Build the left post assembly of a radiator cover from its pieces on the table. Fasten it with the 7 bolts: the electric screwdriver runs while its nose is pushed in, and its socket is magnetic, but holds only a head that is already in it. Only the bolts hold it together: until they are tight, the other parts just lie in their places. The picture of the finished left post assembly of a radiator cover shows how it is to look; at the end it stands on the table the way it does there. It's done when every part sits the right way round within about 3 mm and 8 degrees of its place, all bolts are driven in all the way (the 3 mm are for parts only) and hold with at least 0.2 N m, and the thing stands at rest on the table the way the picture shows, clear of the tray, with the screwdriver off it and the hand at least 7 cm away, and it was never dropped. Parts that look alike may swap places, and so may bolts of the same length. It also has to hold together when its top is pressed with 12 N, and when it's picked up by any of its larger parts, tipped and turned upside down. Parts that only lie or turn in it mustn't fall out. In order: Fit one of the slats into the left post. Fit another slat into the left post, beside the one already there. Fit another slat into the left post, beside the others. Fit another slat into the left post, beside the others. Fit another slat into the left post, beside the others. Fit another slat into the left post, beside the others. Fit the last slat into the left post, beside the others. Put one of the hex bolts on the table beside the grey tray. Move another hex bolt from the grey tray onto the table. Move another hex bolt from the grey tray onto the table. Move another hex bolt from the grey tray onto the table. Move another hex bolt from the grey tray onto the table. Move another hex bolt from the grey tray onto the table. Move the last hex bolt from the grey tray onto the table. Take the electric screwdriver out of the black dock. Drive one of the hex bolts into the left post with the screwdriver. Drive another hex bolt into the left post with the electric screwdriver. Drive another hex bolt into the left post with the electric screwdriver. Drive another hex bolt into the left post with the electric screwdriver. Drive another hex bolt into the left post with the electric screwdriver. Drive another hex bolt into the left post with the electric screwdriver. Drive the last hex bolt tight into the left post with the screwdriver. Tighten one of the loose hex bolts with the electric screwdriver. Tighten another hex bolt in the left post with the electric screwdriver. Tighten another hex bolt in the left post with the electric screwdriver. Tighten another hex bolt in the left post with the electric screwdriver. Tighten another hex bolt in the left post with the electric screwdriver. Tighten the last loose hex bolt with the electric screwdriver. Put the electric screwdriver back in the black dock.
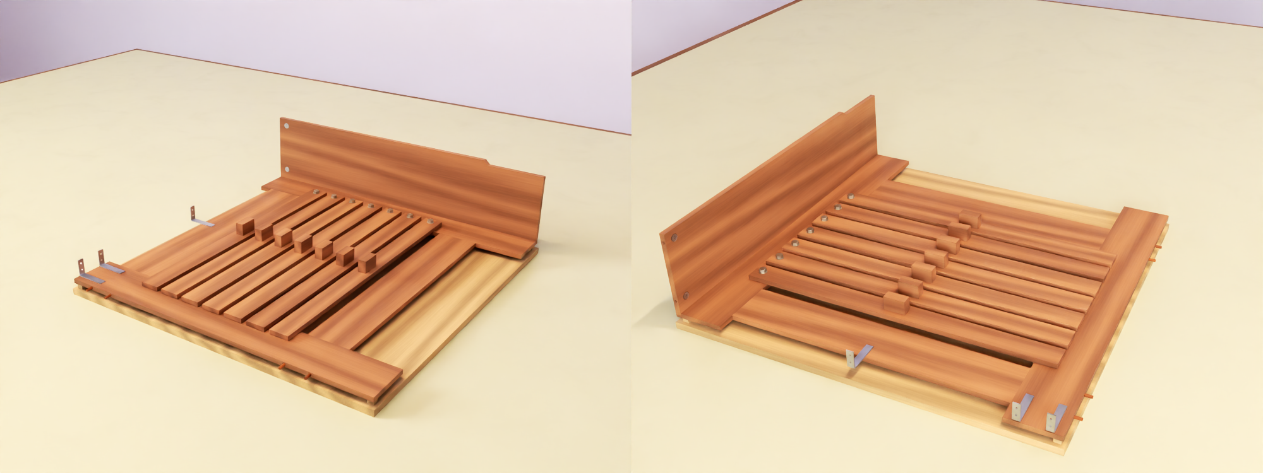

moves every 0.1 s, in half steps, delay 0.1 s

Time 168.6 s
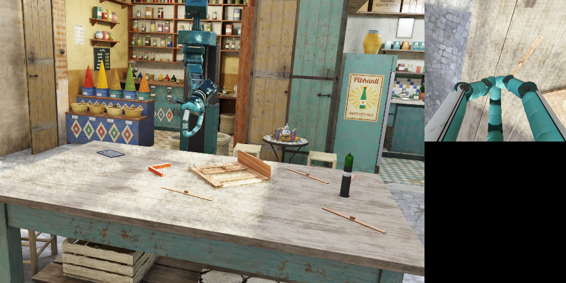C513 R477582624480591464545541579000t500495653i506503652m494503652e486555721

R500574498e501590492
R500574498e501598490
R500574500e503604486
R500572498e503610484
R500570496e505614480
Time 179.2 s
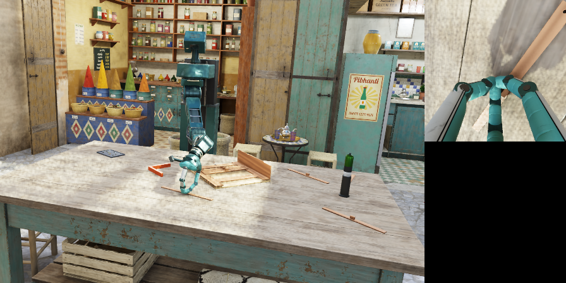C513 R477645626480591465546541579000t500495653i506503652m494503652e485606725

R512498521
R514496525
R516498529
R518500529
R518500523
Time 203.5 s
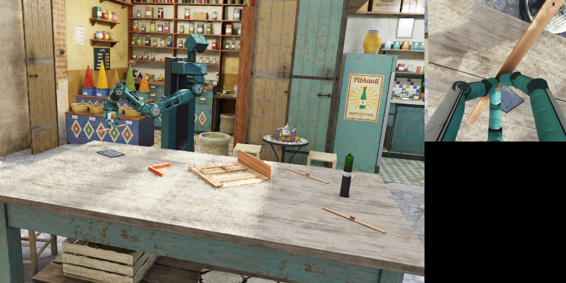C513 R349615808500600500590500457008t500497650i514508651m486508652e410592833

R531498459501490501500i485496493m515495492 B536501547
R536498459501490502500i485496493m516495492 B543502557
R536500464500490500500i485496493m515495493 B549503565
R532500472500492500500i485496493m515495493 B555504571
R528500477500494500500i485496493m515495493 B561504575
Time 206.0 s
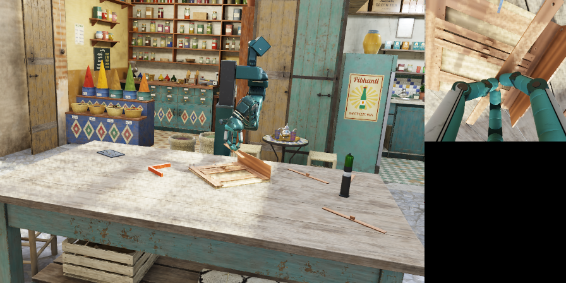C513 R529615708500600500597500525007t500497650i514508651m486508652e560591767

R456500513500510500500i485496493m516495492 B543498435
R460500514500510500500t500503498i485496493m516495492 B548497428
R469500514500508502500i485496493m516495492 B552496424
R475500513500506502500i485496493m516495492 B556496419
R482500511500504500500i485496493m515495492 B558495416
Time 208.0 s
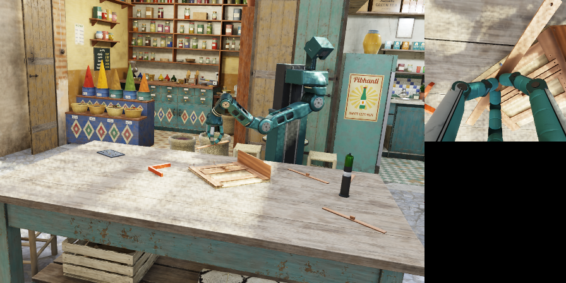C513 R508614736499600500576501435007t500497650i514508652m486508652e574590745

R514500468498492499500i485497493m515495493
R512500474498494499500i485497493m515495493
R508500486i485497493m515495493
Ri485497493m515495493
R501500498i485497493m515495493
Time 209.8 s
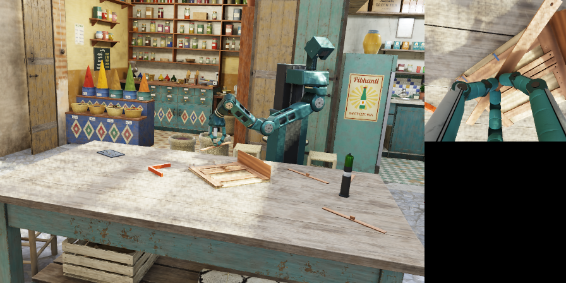C513 R511615729500600500579500438007t500497650i514508652m486508652e576591740

Ri485497493m515495493 E383500
Ri485497493m515495493 E390500
Ri485497493m515495493 E415500
Ri485497493m515495493 E450500
Ri485497493m515495493
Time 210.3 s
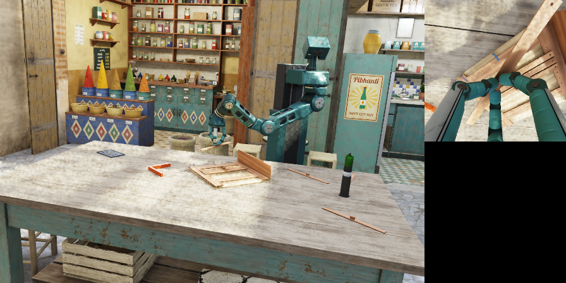C513 R511615729500600500579500438007t500497650i514508652m486508652e576591740

Ri485497493m515495493
Ri485497493m515495493
Ri485497493m515495493
Ri485497493m515495493
Ri485497493m515495493
Ri485497493m515495493
Ri485497493m515495493
Ri485497493m515495493
Ri485497493m515495493
Ri485497493m515495493
Ri485497493m515495493
Rt500502499i485497493m515495493
Ri485497493m515495493
Ri485497493m515495493
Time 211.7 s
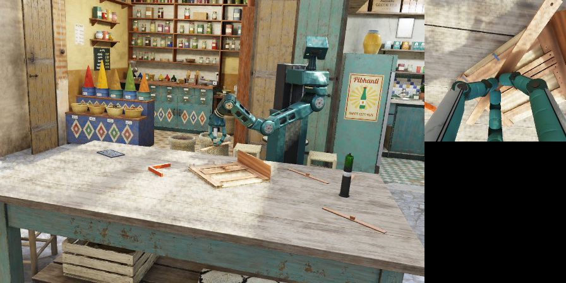C513 R511615729500600500579500438007t500496650i514508652m486508652e576591740

Ri485497493m515495493
Ri485497492m515495492
Ri485497492m515495492
Ri485497493m515495493
Ri485497493m515495492
Ri485497493m515495492
R500496500i485497493m515495492
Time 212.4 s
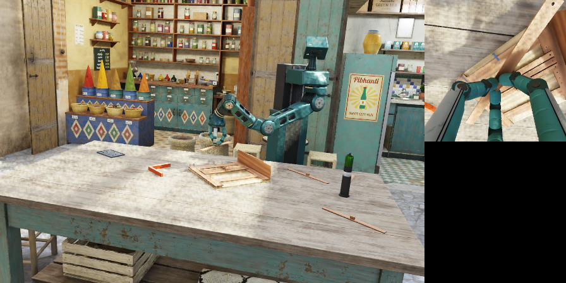C513 R511615729500600500579500438007t500496650i514508651m486508652e576591740

R500484500i485497493m515495492
R502480496500504500500i485497493m515495492
R505496488500514500500i485497493m515495492
R509524477500524500500i485497493m514495492
R514556469500532500500i485497493m514495492
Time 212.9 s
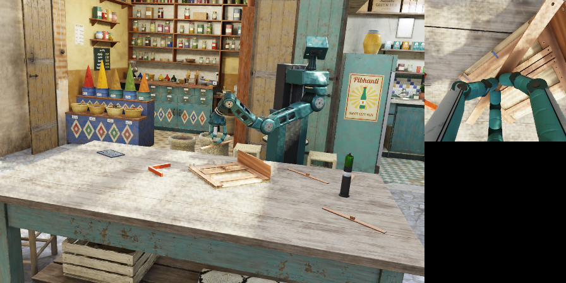C513 R512614726500600500572500431007t500496650i514508651m486508651e576589738

R518578467500536500500i485497494m514495493
R521582473500534500500t499503498i486497493m514495493
R519572481500530500500i485497493m515494493
R515560489498524500500i485497493m515494493
R512548495498516498500i485497493m514495493
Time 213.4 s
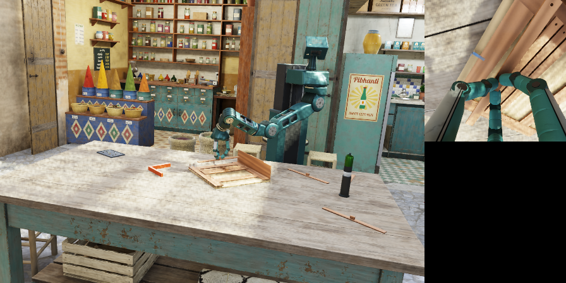C513 R516632720500600500551500414007t500496650i514508651m486508651e580594735

R506536498498508498500i485497493m514495493
R502526500i485497493m514494493
R500514500i485497493m514494493
Ri485497493m514494493
Ri485497493m514494493
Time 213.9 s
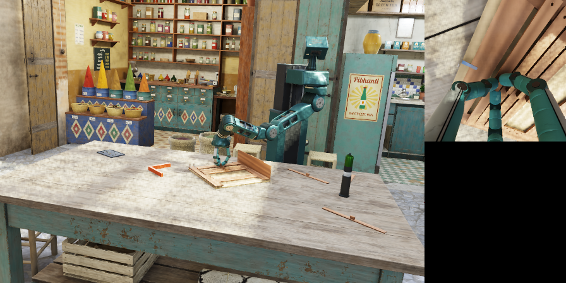C513 R517640720501600498546498411007t500496650i514508651m486508651e582597735

Ri485497494m514494493
Ri485497494m514494493
Ri485497493m514494493
Ri485497493m514494493
Ri485497493m514494493
Rt499503499i485497493m514494493
Rt499503499i485497493m514494493
Rt499503499i485497493m514494493
Ri485497493m515494493
Rt499503498i485497493m515494492
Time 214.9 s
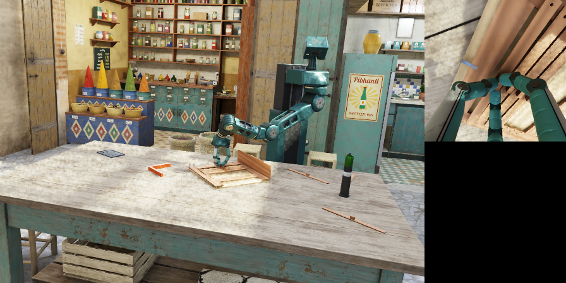C513 R517640719500600498546498411007t500497650i514508652m486508652e582596735

Rt499503498i485497493m515494492
Rt499503498i485497493m514494492
Ri485497493m514494493
Ri485497493m514494493
Rt499503499i485497493m514494493
Rt499503499i485497493m514494493
Ri485497493m514494493
R500504500500502498500t499503498i485497493m514494493
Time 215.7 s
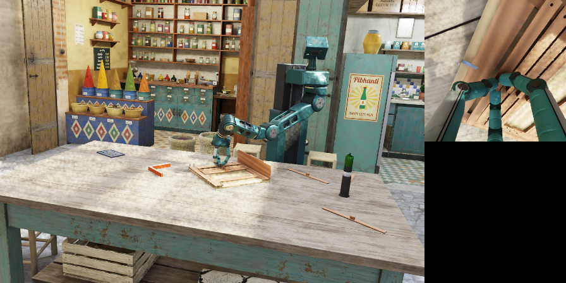C513 R517640719500600498546498411007t500497650i514508652m486508652e582596735

R502508498500502496500t499503498i485497493m515494492
R500508500t499503498i485497493m515494492
R500506500t499503498i485497493m514494493
R500506502t499503498i485497493m514494493
Rt499503498i485497493m514494493
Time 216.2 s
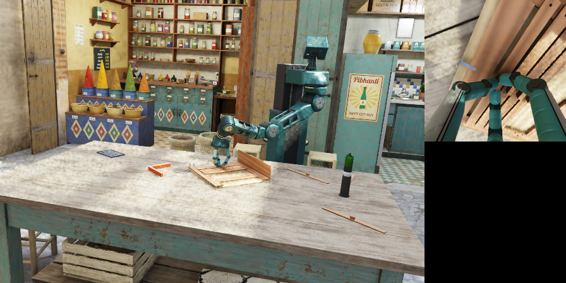C513 R517641719502600498546497411007t500497650i514508652m486508651e581595735

R502506500502500498500i485497493m514494493
Rt499503499i485497493m514494493
Rt499503499i485497493m514494493
R504504502i485497492m514494493
Rt499503498i485497493m514495493
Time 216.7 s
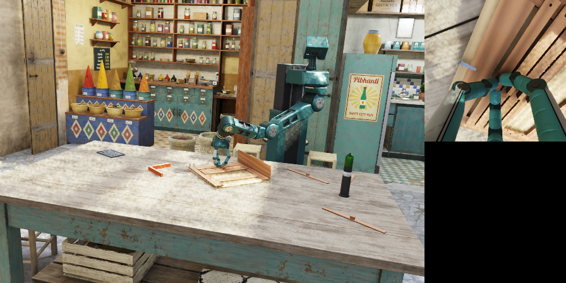C513 R517641719502600499546498411007t500497650i514508652m486508651e581595735

R502504502t499503498i485497493m514495493
R500504502t499503498i485497493m514495493
R500504500t499503498i485497493m514495493
Rt499503498i485497493m514495493
R500504498i485497493m513495494
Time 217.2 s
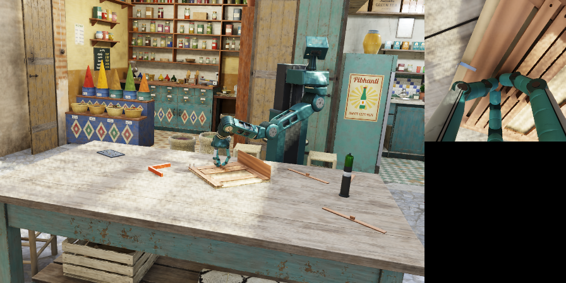C513 R517641719503600499546498411007t500497650i514508652m486508651e581595735

R502506500i485497493m513495494
R502506500500500500500i485496493m513495494
Ri485496493m513495494
R502506500500500500500i485496493m513495494
Ri485496493m513495494
R502506500500500500500i485496493m513495494
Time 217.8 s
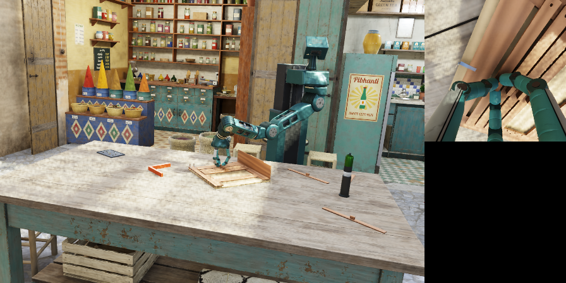C513 R517641719502600498546498411007t500497650i514508651m486508651e581596735

Ri485496493m513495494
Ri485496493m513495494
Ri485496493m513495494
Ri485496493m513495494
Ri485496493m513495494
Ri485496493m513495494
Ri485496493m513495494
Ri485496493m513495494
Ri485496493m513495494
Ri485496493m513495494
Ri485496493m513495494
Ri485496493m513495494
Ri485496493m513495494
Ri485496493m513495494
Ri485496493m513495494
Ri485496493m513495494
Ri485496493m513495494
Ri485496493m513495494
Ri485496493m513495494
Ri485496493m513495494
Ri485496492m513495494
Ri485496492m513495494
Ri485496492m513495494
Ri485496493m513495494
Ri485496493m513495494
Ri485496493m513495494
R502502500i485496493m513495494
R502500500i485496493m513495494
R502500500500500498500i485496493m513495494
R502500502500500496500i485496493m513495494
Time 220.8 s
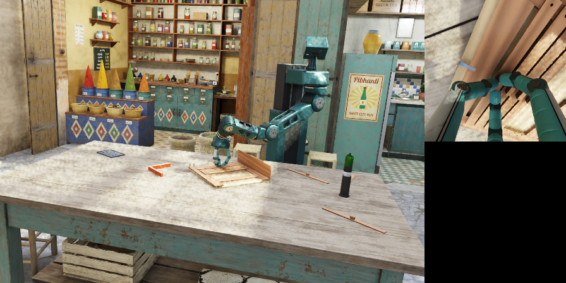C513 R517641719502600498546497411007t500497650i514508651m486508651e581596735

R500500502i485496493m513495494
R500500502502500498500i485496493m513495494
Ri485496493m513495494
Ri485496493m513495494
R500502500i485496493m513495494
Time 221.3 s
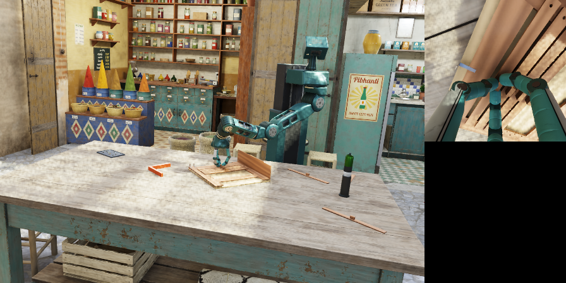C513 R517641720504600499546497411007t500497650i514508651m486508651e581595735

R498502500i485496493m513495494
Ri484496492m513495494
Ri484496492m513495494
R500500498i484496492m513495494
Ri484496492m513495494
R500500500i484496492m513495494
Ri484496492m513495494
R502502500i484496492m513495494
R502502500500500502500i484496492m513495494
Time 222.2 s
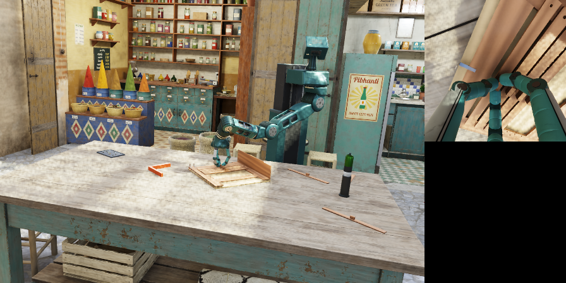C513 R517641720504600499546497411007t500497650i514508651m486508651e581595735

Ri484496492m513495494
R502502500i486497494m512496495
Ri487497494m512496495
Ri487497494m512496495
Ri487497494m512496494
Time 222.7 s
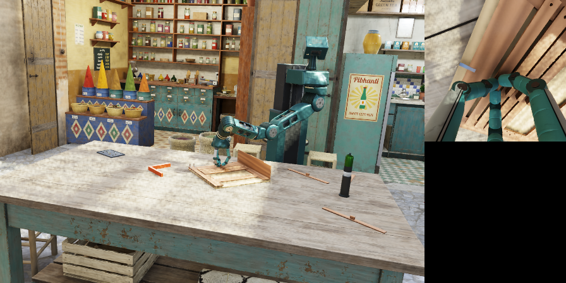C513 R518641719502600498546498411005t500497649i513507651m487507651e581596735

Ri487497494m512495494
Ri487497494m512495494
Ri487497494m512495494
Ri487497494m512495494
Ri487497494m512495494
Ri487497494m512495494
Ri487497494m512495494
Ri487497494m512495494
Ri487497494m512495494
Ri487497494m512495494
Ri487497494m512495494
Rt499503498i487497494m512495494
Ri487497494m512495494
Ri487497494m512495494
Rt499503499i487497494m512495494
Rt499503499i487497494m512495494
Ri487497494m512495494
Rt499503498i487497494m512495494
Rt499503498i487497494m512495494
Rt499503498i487497494m512495494
Rt499503498i487497494m512495494
Rt500502499i492498497m507497497
Rt500501500i499500500m501499500
Rt500499500i501500500m499500500
Rt500498500i501501500m498501500
Rt500497500i502501500m498501500
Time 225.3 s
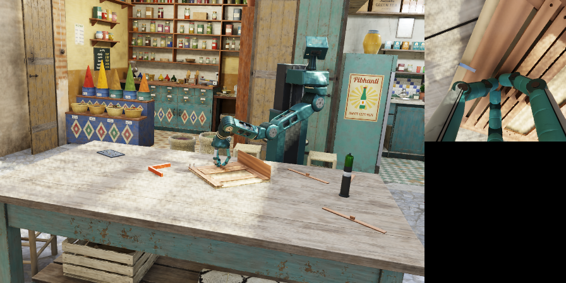C513 R518641720502600499546498411007t500496650i514508651m487508651e581596735

Rt500497500i502501500m497502500
Rt500488501i508504500m492505501
Rt500483502i513507501m487508502
Rt500485502i512507501m486508502
Rt500491502i506504501m487508502
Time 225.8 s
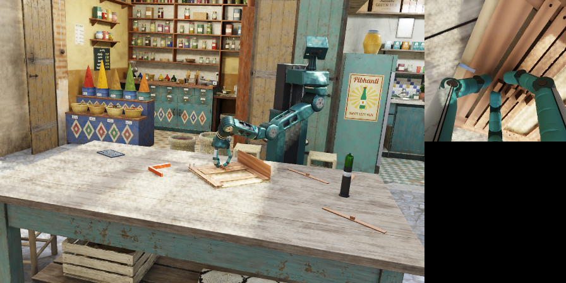C513 R518641719503600499546498411029t500481651i523513652m480512651e581596735

Rt500496501i501501501m489506502
R500496500i498499500
R498488500t500499500i497498500
R498480500i496498500m498501501
R500478500m506497500
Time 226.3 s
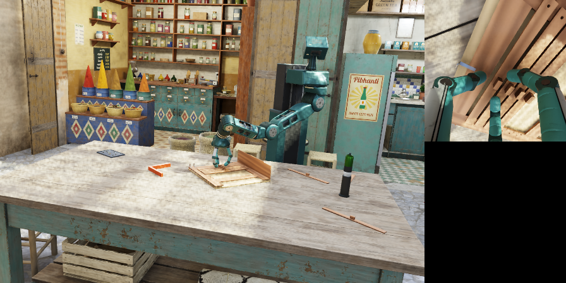C513 R518640719503600499546498411044t500475652i525514652m468519653e581596735

R500488500498500500500i498499500m509495499
R500496500m509495499
hold
hold
hold
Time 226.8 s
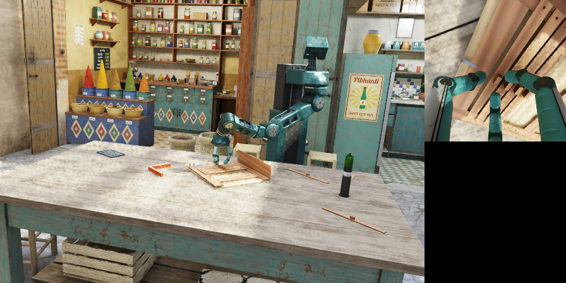C513 R517637719503600498546497411035t500475652i523513652m477513652e581595735

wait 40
R500490500t500505500i496498500m504498500
R500466500
R498452500502498502500t500505500i496498500m504498500
R496456500502498504500t500505500i496497500m504498500
R496470500502498506500t500505500i496497500m504498500
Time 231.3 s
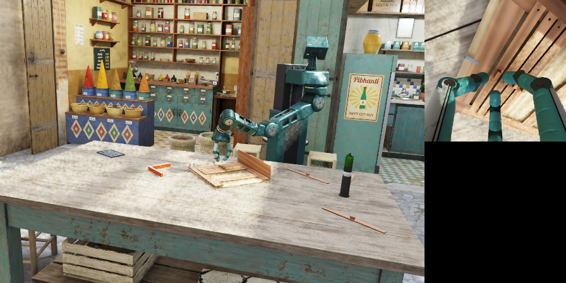C513 R517630720502600499547498412025t500480652i519511652m481511652e580592734

R494484500502500506500t500505500i496497500m504498500
R494496500502500504500t500505500i495497500m504498500
Rt500505500i495497500m504498500
R500500500500500502500t500505500i495497500m504498500
Rt500505500i495497500m504497500
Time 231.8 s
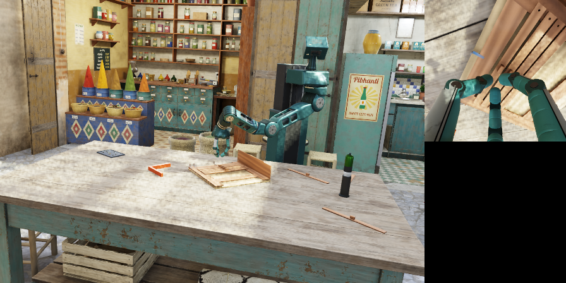C513 R516628720498600500547501412010t500489652i512507653m487508653e580592734

Rt500505500i495497500m504497500
Rt500505500i495497500m505497500
Ri495497500m505497500
R496500506m505497500 B497500493
R491500519500504500500t500509496i489494494m509495495 B492500478
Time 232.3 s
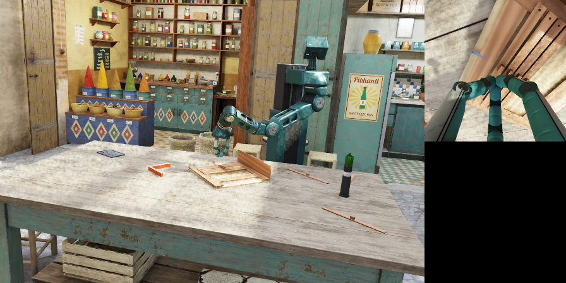C513 R516628720498600500547501412000t500493654i508504654m492505654e579592735

R478498539500508500500t500515492i482489488m517490489 B485501461
R471500559498512500500t500519489i476486483m522487484 B480501447
R473500563498514500500t500523485i471483476m527484478 B476501438
R482500551500512500500i472484477m526485479 B473502432
R491498535500506500500t500523485i472484476m526485478 B473502431
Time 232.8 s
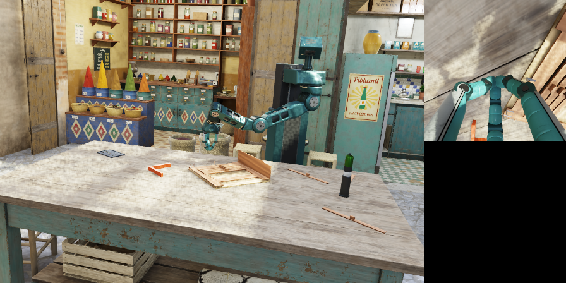C513 R498628764498600501522501402000t500494653i506503654m494503653e563589765

R497498519t500525484i470482474m528484476 B475502435
R501498497t500526482i469482472m529483474 B478501444
R503498475500496500500 B482501455
R505500456500492500500 B488501469
R506500442500490500500t500527481i467481470m531482472 B495500485
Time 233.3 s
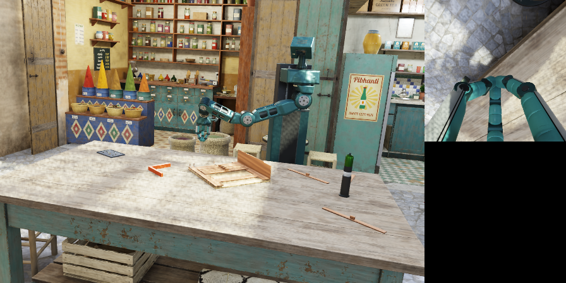C513 R491627805498600501501501400000t500494653i506503653m494503652e556589788

R506500439502488499500 B505500490
R505500460 B518500479
R501500502500502500500 B532499460
R501500540500510500500 B543498445
R502500556500512500500 B550497437
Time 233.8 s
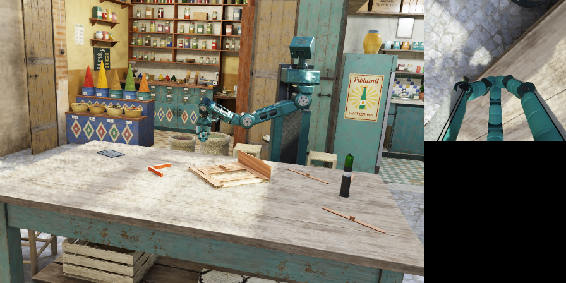C513 R492627804498600501495501400000t500494653i506503653m494503652e554591784

R506500548500510500500 B552497435
R506500525 B548497440
R501500502 B541498449
R493500480500496500500 B529499464
R485500457500490500500 B515499482
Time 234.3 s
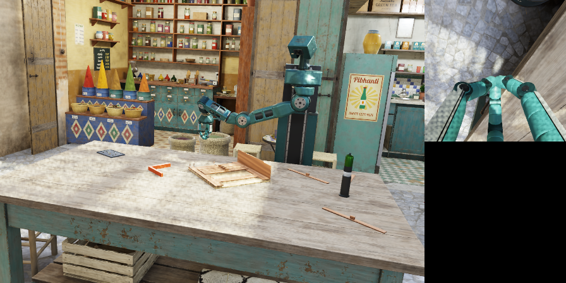C513 R495627817498600501470501405000t500494653i506503653m494503652e551590782

R481500443500486500500
R485500445500486500500
R490500459
R493500476500496500500
hold
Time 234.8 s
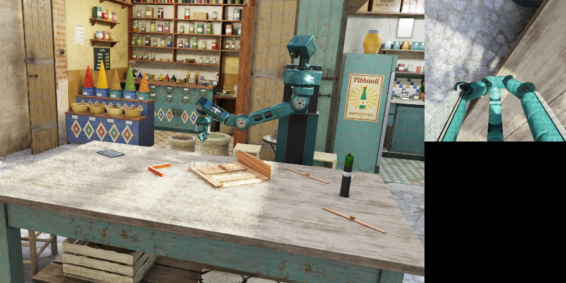C513 R492627804498600502476501403000t500494653i506503653m494503652e549592772

hold
hold
hold
hold
hold
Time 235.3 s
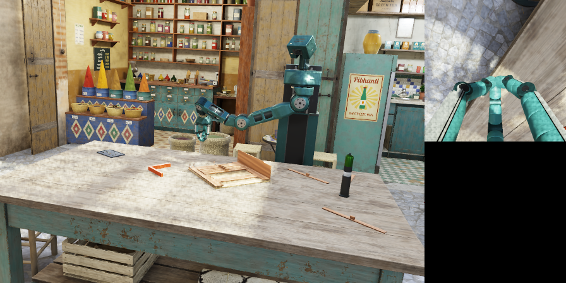C513 R491628804498600501477501403000t500494653i506503653m494503652e549592772

B500500500
hold
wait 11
R499496499
R496482493499500501500
R490468484499500504500
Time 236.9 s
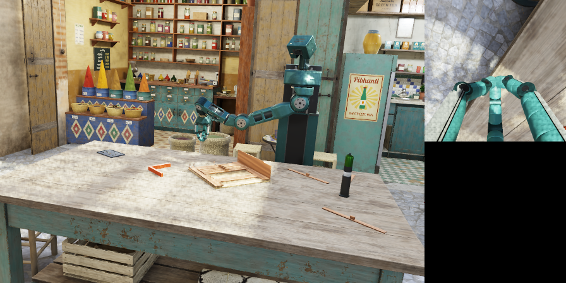C513 R491627804498600501477501403000t500494653i506503653m494503652e549592772

R475472460496500510500
R463486436493500515500
R454498419491500520500
R454506413487502521500
R456512409486502520500
